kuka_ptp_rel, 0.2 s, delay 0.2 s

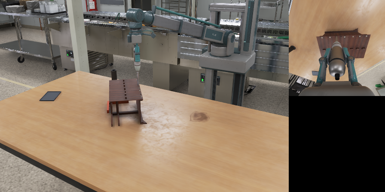R joints 13 107 219 219 1 -107 38, 886 -187 319, 0 1 -100, 77 63 1, 34. Torso joints 555. Base. Camera 2148 689 763, -76 -51 -40, -54 84 -3

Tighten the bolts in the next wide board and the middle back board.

GRIP(0.0)
